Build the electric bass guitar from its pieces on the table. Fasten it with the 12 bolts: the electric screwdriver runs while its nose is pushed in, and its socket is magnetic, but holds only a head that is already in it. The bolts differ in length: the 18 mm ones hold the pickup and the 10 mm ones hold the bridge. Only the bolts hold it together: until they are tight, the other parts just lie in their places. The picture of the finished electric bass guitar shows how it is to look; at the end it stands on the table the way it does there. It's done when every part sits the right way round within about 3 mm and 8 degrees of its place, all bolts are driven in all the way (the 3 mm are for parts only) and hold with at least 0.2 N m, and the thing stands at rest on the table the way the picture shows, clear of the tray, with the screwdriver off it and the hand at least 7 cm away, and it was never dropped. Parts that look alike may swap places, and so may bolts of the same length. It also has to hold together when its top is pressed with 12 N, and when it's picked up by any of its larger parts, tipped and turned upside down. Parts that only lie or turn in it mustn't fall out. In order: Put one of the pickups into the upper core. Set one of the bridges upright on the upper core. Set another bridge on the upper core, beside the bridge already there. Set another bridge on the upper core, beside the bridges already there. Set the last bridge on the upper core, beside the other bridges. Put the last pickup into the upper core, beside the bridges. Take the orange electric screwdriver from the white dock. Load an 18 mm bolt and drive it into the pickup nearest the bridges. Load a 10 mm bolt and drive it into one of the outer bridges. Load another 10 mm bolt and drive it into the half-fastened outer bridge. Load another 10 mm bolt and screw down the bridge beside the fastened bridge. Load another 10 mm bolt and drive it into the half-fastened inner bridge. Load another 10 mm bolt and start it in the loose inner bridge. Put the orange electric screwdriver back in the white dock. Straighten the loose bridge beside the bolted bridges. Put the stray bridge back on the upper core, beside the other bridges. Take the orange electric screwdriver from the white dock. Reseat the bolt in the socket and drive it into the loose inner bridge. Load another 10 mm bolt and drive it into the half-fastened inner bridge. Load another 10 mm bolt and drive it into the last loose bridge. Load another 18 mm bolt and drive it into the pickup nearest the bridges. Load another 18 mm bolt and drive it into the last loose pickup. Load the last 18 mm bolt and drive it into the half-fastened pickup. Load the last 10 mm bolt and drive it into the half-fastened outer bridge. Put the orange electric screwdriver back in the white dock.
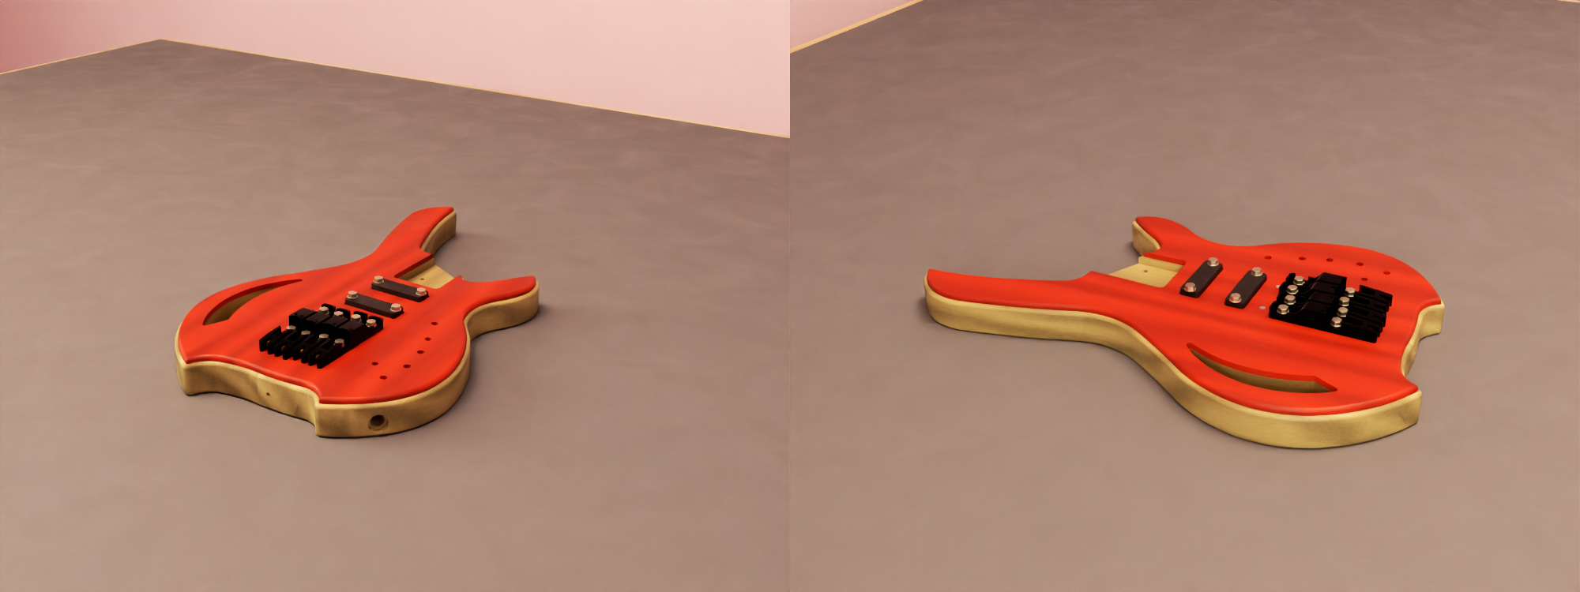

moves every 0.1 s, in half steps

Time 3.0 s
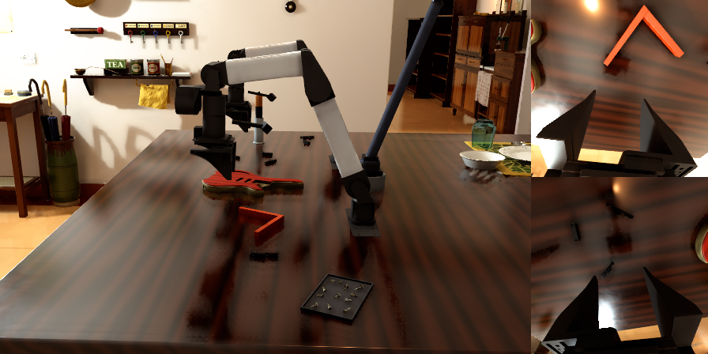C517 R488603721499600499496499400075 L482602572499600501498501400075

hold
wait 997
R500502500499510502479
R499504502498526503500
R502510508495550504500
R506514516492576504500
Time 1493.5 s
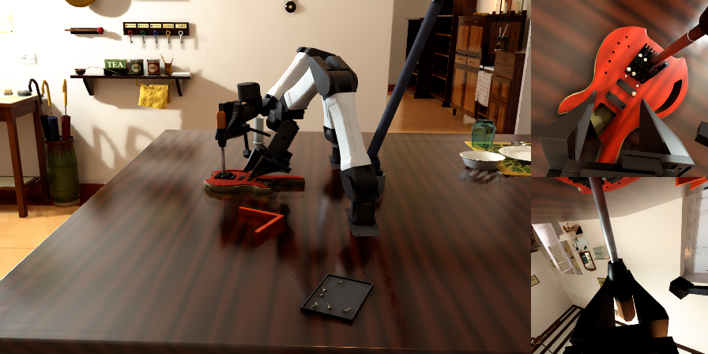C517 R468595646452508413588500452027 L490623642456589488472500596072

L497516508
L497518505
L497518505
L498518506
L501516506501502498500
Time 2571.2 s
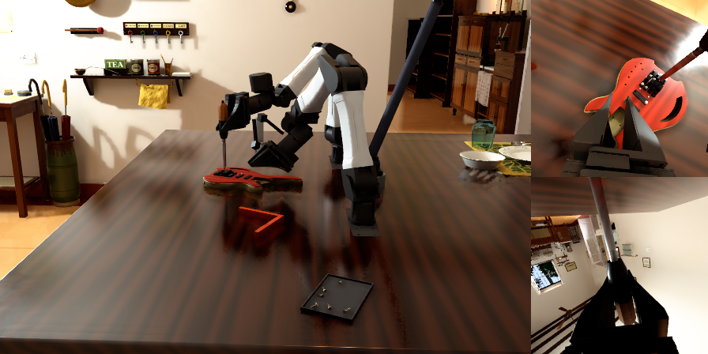C517 R466589653426514434567504425027 L492614637431571484476500597024

hold
hold
hold
hold
hold
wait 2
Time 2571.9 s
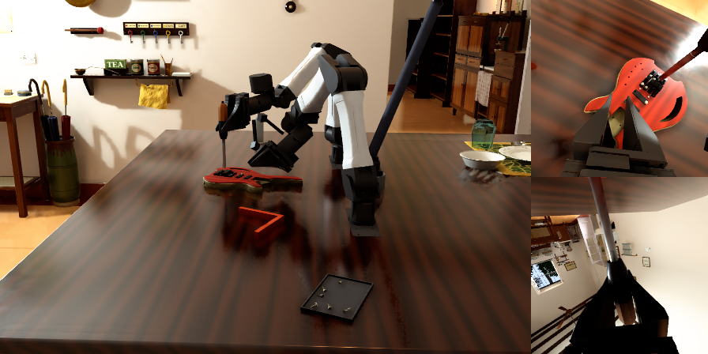C517 R466589653426514434567504426027 L492614637431571484476500597024

hold
hold
hold
hold
hold
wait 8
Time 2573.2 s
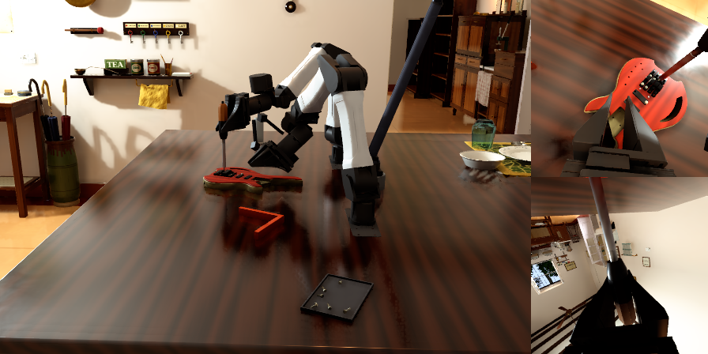C517 R466590653426514434567504426027 L492614637431571484476500597024

hold
hold
hold
hold
hold
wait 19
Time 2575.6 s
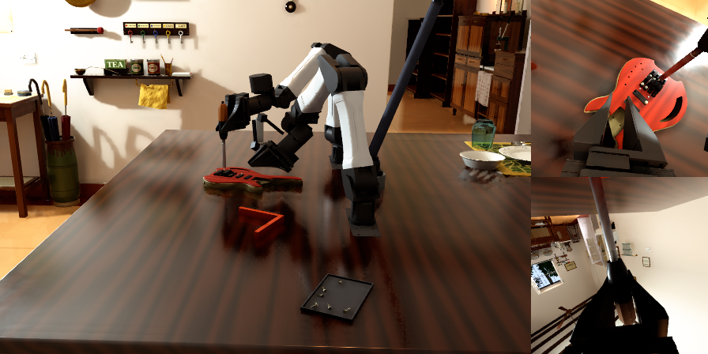C517 R466590653426514434567504426027 L492614637431571484476500597024

hold
hold
hold
hold
hold
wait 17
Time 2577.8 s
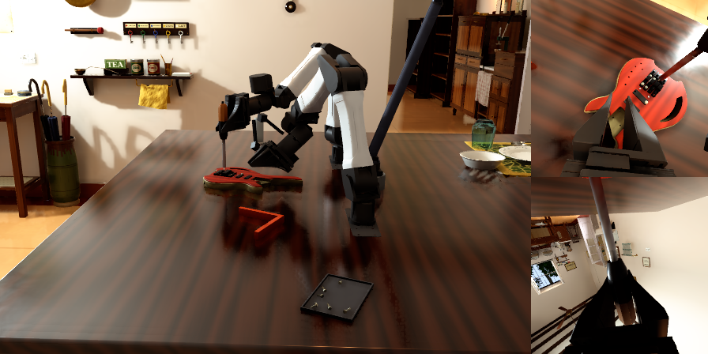C517 R466590653426514434567504426027 L492614637431571484476500597024

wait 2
L500494493499498497500
L502486487504496488500
L505464479514492476500
L507440473527490465500
L512426462536486452500
L517424454540484438500
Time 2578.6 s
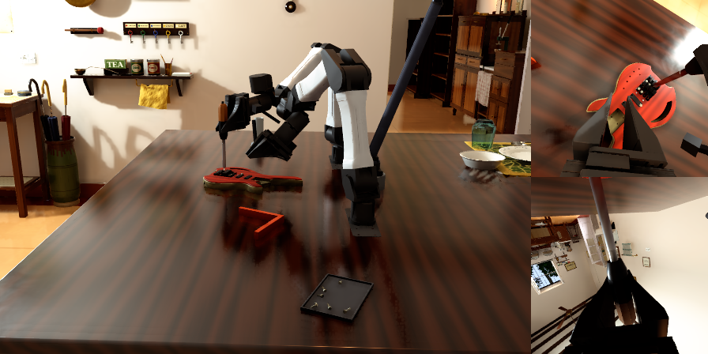C517 R466590653426514434567504426027 L489605635438578489472491595024

L520448446538482424500
L522482444535480410500
L520528446526478403500
L516564453518476403500
L511580464512478416500
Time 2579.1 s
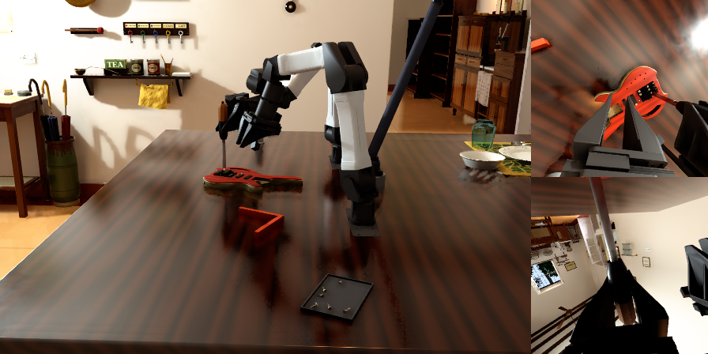C517 R466590653426514434567504426027 L485598625474597502451485586024

L504572473507484437500
L504550483504490459500
L506528492503496475500
hold
hold
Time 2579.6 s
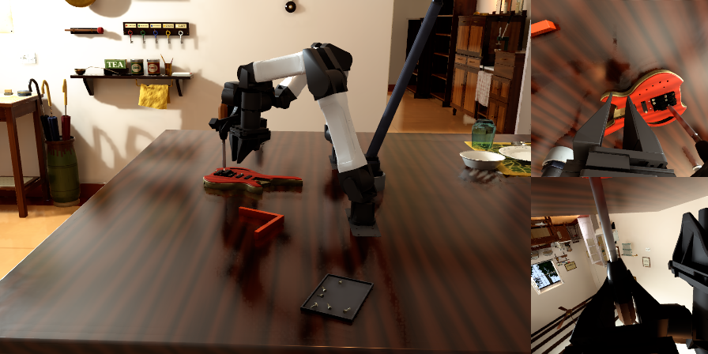C517 R466590653426514434567504426027 L483607621500600504441497581024

hold
hold
hold
hold
hold
hold
